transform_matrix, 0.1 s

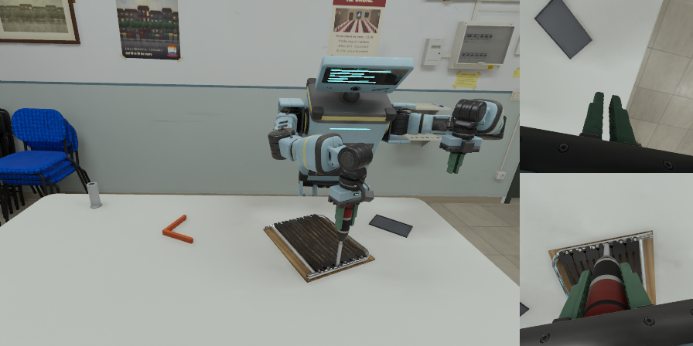R 650 -135 183, -1 0 -100, 43 -90 0, 37. L 438 297 275, 0 0 -100, 0 100 0, 9. Base. Camera 1411 -408 654, -92 2 -38, 1 100 2
right matrix: 0.901 0.434 -0.008 0.650 0.434 -0.901 -0.002 -0.135 -0.008 -0.002 -1.000 0.183; gripper: 0.037
left matrix: -1.000 -0.004 0.004 0.438 -0.004 1.000 -0.002 0.297 -0.004 -0.002 -1.000 0.275; gripper: 0.009
base: 0.000 0.000 0.000

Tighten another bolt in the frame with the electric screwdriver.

right matrix: 0.901 0.433 -0.008 0.650 0.433 -0.901 -0.002 -0.135 -0.008 -0.002 -1.000 0.187; gripper: 0.027
left matrix: -1.000 -0.004 0.004 0.437 -0.004 1.000 -0.002 0.297 -0.004 -0.002 -1.000 0.275; gripper: 0.010
